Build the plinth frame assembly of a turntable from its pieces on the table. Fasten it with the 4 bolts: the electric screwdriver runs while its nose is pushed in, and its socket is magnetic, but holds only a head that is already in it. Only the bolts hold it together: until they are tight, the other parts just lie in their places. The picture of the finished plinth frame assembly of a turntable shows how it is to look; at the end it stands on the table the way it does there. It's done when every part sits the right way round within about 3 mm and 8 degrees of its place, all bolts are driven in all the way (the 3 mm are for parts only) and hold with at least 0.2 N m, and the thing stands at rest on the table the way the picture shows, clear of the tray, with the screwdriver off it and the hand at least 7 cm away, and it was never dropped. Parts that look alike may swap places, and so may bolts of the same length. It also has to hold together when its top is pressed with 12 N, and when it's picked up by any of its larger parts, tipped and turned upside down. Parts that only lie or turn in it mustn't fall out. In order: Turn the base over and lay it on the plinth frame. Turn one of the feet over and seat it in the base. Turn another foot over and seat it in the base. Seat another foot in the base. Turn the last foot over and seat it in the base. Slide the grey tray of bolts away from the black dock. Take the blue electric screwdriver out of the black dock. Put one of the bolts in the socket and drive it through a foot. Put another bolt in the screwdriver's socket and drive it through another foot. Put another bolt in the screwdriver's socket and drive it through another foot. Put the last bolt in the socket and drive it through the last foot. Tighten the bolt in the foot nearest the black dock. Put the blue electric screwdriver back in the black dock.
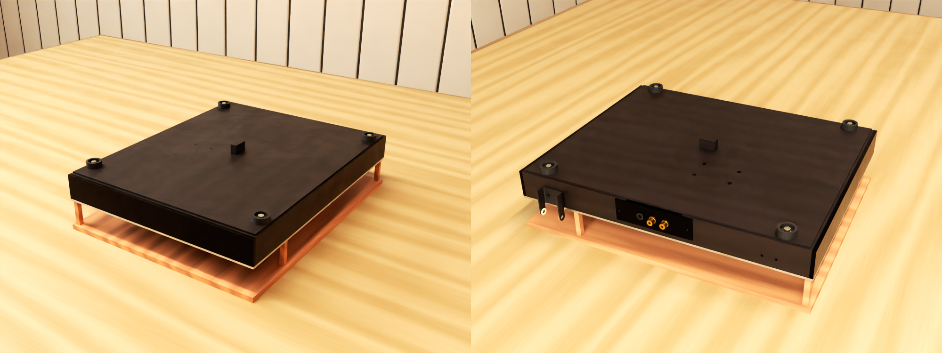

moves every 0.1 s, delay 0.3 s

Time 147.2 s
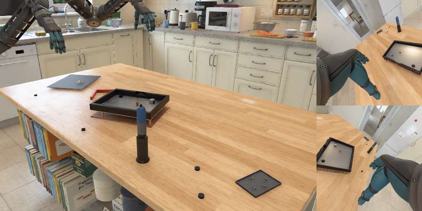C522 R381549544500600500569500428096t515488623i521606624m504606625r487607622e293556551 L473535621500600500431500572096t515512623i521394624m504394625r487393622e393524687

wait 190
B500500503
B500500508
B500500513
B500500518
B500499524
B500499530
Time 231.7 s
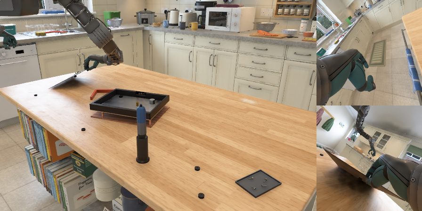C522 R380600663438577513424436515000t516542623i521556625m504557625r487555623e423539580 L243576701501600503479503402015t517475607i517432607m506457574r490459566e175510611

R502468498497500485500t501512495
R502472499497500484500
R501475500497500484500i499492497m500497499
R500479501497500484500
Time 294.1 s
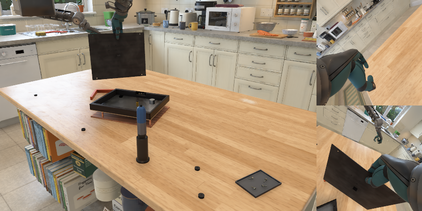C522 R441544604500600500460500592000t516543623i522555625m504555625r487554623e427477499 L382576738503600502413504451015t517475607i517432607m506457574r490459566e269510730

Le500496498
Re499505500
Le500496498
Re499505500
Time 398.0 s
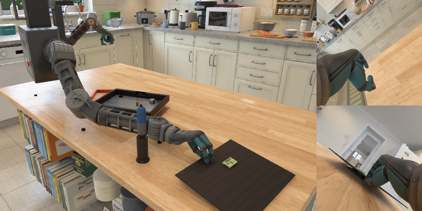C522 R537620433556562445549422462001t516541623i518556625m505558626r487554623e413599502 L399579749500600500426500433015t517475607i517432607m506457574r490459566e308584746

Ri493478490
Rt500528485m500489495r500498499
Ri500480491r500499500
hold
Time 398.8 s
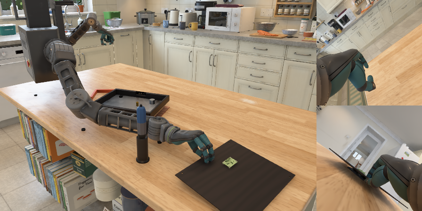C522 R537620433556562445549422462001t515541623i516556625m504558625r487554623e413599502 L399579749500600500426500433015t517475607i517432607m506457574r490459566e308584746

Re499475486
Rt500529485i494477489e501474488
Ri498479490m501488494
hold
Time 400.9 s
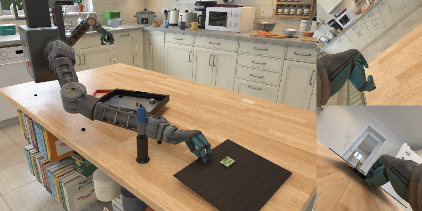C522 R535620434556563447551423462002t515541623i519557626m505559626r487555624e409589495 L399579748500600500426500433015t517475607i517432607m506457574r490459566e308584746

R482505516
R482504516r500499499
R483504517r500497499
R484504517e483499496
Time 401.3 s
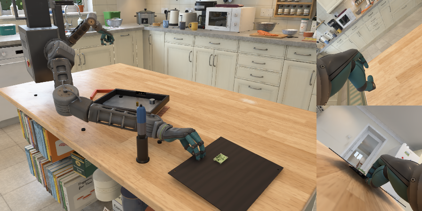C522 R529621440556564447551423461003t515541623i519558626m505560626r487556624e402591493 L399579749500600500426500433015t517475607i517432607m506457574r490459566e308584746

R484504516i501478490m500486493
R484504515r500498500
R486503513i502479491m500485493r500499500
R489503510
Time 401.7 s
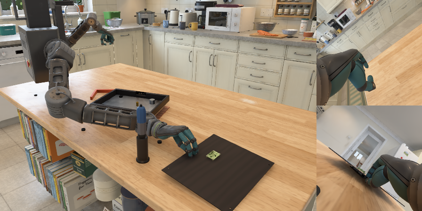C522 R524621445556564447551423461003t515541623i519558626m505560626r486555624e395593492 L399579749500600500426500433015t517475607i517432607m506457574r490459566e308584746

R492503508r500501500
R494503506
hold
Rr501498500
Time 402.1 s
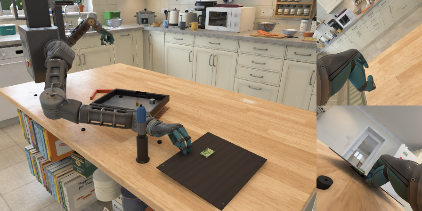C522 R520621449556564447551423461003t515541623i516557625m505559626r486555624e390594491 L399579749500600500426500433015t517475607i517432607m506457574r490459566e308584746

Rt502527487i503481493m500488495r502491496
Rt502528486i503480492m500486494r501496499
Rr500499500
Ri504480491
Rr500501500
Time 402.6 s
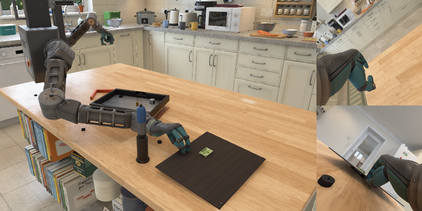C522 R519621449556564447551423461003t515541623i516557625m505559626r487554623e389594491 L399579749500600500426500433015t517475607i517432607m506457574r490459566e308584746

hold
hold
Rr500498499
hold
hold
Rt502529485m499486493
Rr500499500
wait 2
Rr500500501
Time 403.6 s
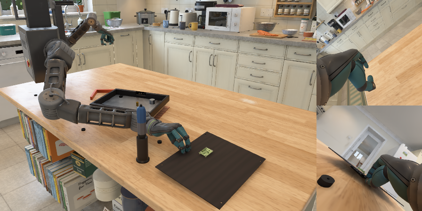C522 R519621449556564447551423461003t515541623i518557625m505559626r486555623e389594491 L399579749500600500426500433015t517475607i517432607m506457574r490459566e308584746

hold
Rr500501500
Rr500503500
Rr500502500
Rt501528486i502481492m501488495r502491496
Rr502489495
Ri500480491m501487494r500497499
Rt500530485i496481492r500500501
hold
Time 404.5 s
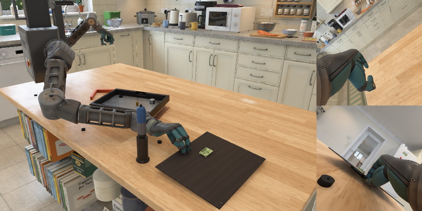C522 R519621449556564447551423461003t516540623i520558626m504559626r487555624e389594491 L399579749500600500426500433015t517475607i517432607m506457574r490459566e308584746

hold
Ri497480491r500501500
hold
hold
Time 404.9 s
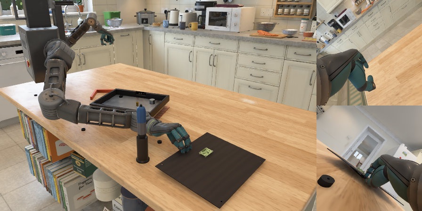C522 R519621449556564447551423461003t516540624i522557626m504558625r487554624e389594491 L399579749500600500426500433015t517475607i517432607m506457574r490459566e308584746

Ri504481492r500498500
Rt501528486i504482493m501489496r501492496
Rt501530485i501481492m501488495r500498499
Ri496482492r500501500
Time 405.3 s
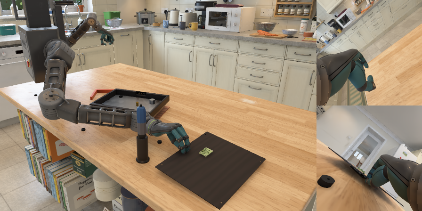C522 R519621449556564447551423461002t515540624i516556625m504558625r487555624e389594491 L399579749500600500426500433015t517475607i517432607m506457574r490459566e308584746

Ri495482492r500500501
Rr500499500
Rr500499500
Ri497481491r500501500
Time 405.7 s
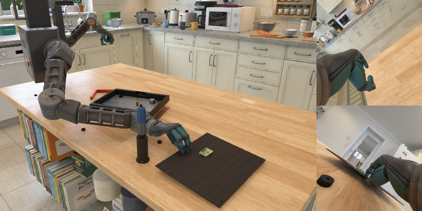C522 R519621449556564447551423461003t517539624i525557626m504557625r487553623e389594491 L399579749500600500426500433015t517475607i517432607m506457574r490459566e308584746

hold
hold
Rt502530485r500498500
Rt501529486i499482493m501490496r501493497
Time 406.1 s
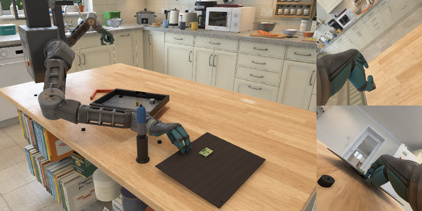C522 R519621449556564447551423461003t516539624i522557626m504558625r486554624e389594491 L399579749500600500426500433015t517475607i517432607m506457574r490459566e308584746

Rt502530485i499481492m501488495r500498499
Rr500501500
hold
Rr501500500
hold
Rr500498500
hold
Rr500499500
Rm500488494r500502500
hold
Rr500501500
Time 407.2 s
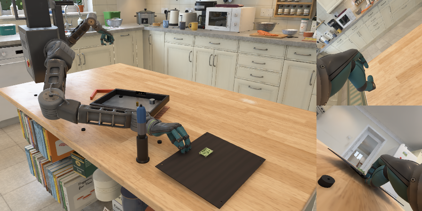C522 R519621450556564447551423461003t516539624i520557625m504558626r487554624e389594491 L399579749500600500426500433015t517475607i517432607m506457574r490459566e308584746

Rt502529486i500482492m501490496r502492496
hold
Rt503530485i499481491m501488495r500498500
Rr499501501
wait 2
Ri501481492
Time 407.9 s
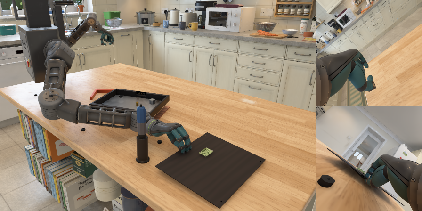C522 R519621450556564447551423461003t516539624i522557625m504558625r488553622e389594491 L399579749500600500426500433015t517475607i517432607m506457574r490459566e308584746

hold
hold
Ri494482492r500499500
Rt501532484
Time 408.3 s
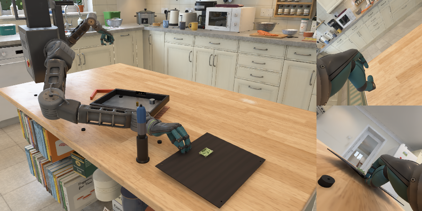C522 R519621449556564447551423461003t517539624i524556625m504557625r487554623e389594491 L399579749500600500426500433015t517475607i517432607m506457574r490459566e308584746

Ri492482491
Ri492481491
Rr501500500
R499503501
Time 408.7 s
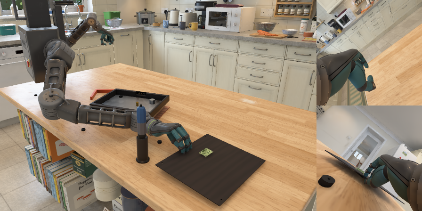C522 R519621450556564447550423461004t517538624i527556626m504557625r487554624e389594491 L399579749500600500426500433015t517475607i517432607m506457574r490459566e308584746

R500502501m501488494
R501501500r500499500e503492497
R502499500501500502500t501530486i503484494m501490496r501493497
R502497499t501530485
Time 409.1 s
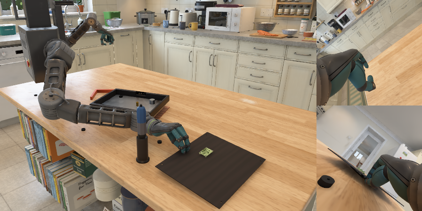C522 R519621450556564447551423461002t516539624i517555624m504557625r487554624e389594491 L399579749500600500426500433015t517475607i517432607m506457574r490459566e308584746

R503493498i502483492m501489495r499501500
R504491496i501482492e503498499
R504489496500500501500
R504489497500501500500t501529486i503485494m500492497r501495497e503504502
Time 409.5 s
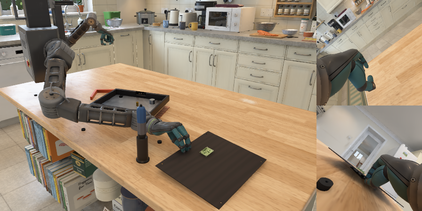C522 R519620449555564447551423461002t516539624i519555625m504557625r488551622e390593491 L399579749500600500426500433015t517475607i517432607m506457574r490459566e308584746

R504488497499500499500
R505489496498500498500t500529485i499483492m500492496r500499500
R505488495497500497500m500492496r500502501
R507486495496500496500r500501501
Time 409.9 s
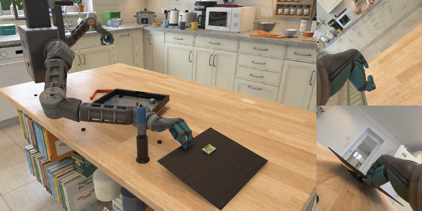C522 R521615448555563445550422462000t517541623i521555625m505555625r487551622e391593491 L399579749500600500426500433015t517475607i517432607m506457574r490459566e309584746

R507485494495499495500i492486494r500499500
R508486493495499495500r500497499
R508487493495500495500t501529485i493485493r500498499
R507486493494500495500i495483492r500499500e509500502
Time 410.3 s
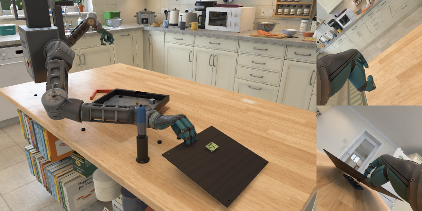C522 R523609446559557442546418466000t517540624i528552624m504553624r487553623e393595492 L399579749500600500426500433015t517475607i517432607m506457574r490459566e309585746

R506485494494500495500
R506485494495500495500t502529485i492484492m501495497r501499500
R506485494495500494500
R507485494495500495500
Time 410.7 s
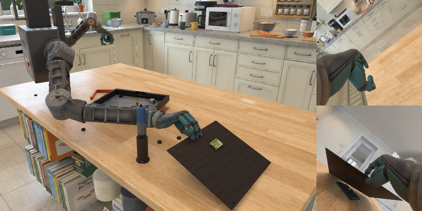C522 R526603443563548439540412473000t516541623i529552624m504553624r486553623e396596493 L399579749500600500426500433015t517475607i517432607m506457574r490459566e309585746

R506484494495500495500i502484493m500494498
R505483494496500496500i503485493e508493500
R504482496497500497500
R503481497498500498500i500483492
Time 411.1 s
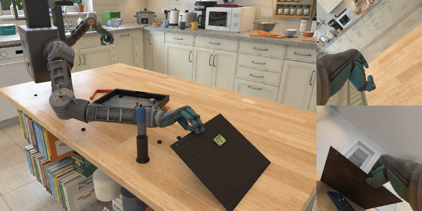C522 R529598440566540436534409478000t514543623i516553624m505554624r487554624e400596494 L399579749500600500426500433015t517475607i517432607m506457574r490459566e309585746

R501481498499500498500t504526486
R500481499t504526486m500493496
R499485499i494482491r500496498
R500490499r501494497
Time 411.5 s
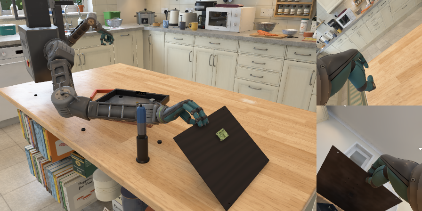C522 R531589438568534434530406482000t516544622i524555625m504555625r487555624e402593494 L399579749500600500426500433015t517475607i517432607m506457574r490459566e308584746

R500494500
Ri502482492r500497499
Rr500499500
Ri501480491
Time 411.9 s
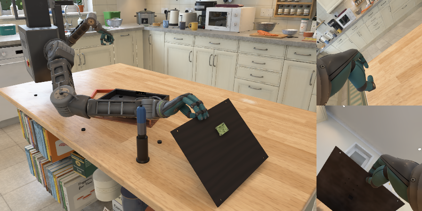C522 R531584438568533434529406482000t515544622i518556625m504555625r487553623e402592494 L399579749500600500426500433015t517475607i517432607m506457574r490459566e308584746

Ri496480490r500499499
Rr500498499
hold
Ri503481491
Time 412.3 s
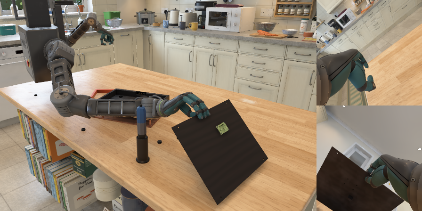C522 R531584438568533434529406483000t518545622i522556625m504554625r487553623e402592494 L399579749500600500426500433015t517475607i517432607m506457574r490459566e308584746

hold
Rt503524487
hold
Rr500500501
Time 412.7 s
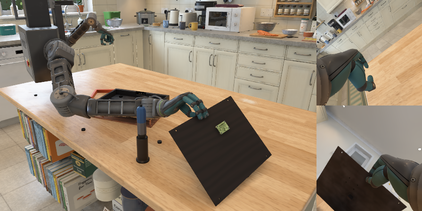C522 R531584438568533434529406483000t515545622i516556625m504554625r487552623e402592494 L399579749500600500426500433015t517475607i517432607m506457574r490459566e308584746

Ri503480491
Rr500501500
Rr500502500
Rr500499499
Rr501495498
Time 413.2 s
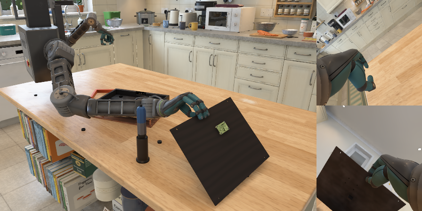C522 R531584438568533434529406483000t516545622i519556625m504555625r487553624e402592494 L399579749500600500426500433015t517475607i517432607m506457574r490459566e308584746

Rr501493497
Ri493480490
Rr501495498
Rt500524487m501492496
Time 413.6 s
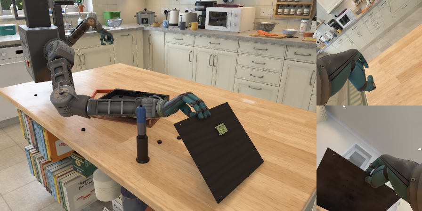C522 R531584438568533434529406482000t518545622i527555625m504556625r486556624e402592494 L399579749500600500426500433015t517475607i517432607m506457574r490459566e308584746

Rr501498499
Rt501524487
hold
Rr500497499
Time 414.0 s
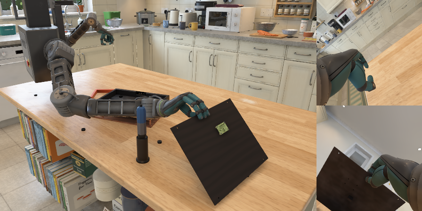C522 R531584438568533434529406482000t517545622i521556625m504555625r487553623e402592494 L399579749500600500426500433015t517475607i517432607m506457574r490459566e308584746

hold
hold
Rr501499500
hold
hold
